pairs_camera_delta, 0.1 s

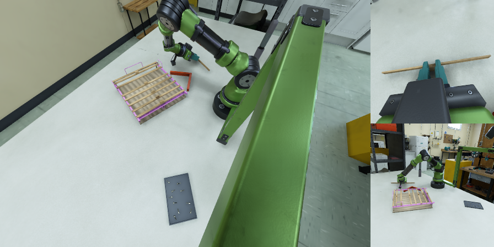R 68 -429 799, 70 -10 71, 52 75 -41, 17. Camera 528, 0 -47 -88

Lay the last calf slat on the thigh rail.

position x=-21 y=-11 z=-27 rotation rx=-3.0 ry=-6.1 rz=-2.9 grip=-17
